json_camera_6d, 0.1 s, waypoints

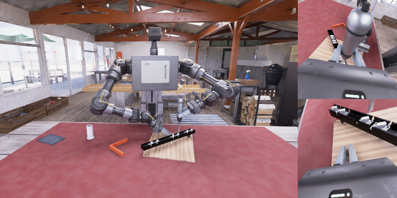R 138 244 1122, 81 59 2, -15 24 -96, 11. L 188 94 1001, -88 46 10, -3 -26 97, 35. Base. Camera 527, 0 -97 -24
{"right": {"position": [0.138, 0.244, 1.122], "rotation": [0.573, -0.771, -0.277, -0.148, 0.235, -0.961], "gripper": 0.011}, "left": {"position": [0.188, 0.094, 1.001], "rotation": [-0.467, -0.852, -0.239, -0.026, -0.257, 0.966], "gripper": 0.035}, "base": [0.000, 0.000, 0.000]}

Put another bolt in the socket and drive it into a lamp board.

{"right": {"position": [0.138, 0.248, 1.123], "rotation": [0.580, -0.767, -0.276, -0.147, 0.234, -0.961], "gripper": 0.011}, "left": {"position": [0.184, 0.103, 0.992], "rotation": [-0.437, -0.855, -0.278, -0.025, -0.298, 0.954], "gripper": 0.000}, "base": [0.000, 0.000, 0.000]}
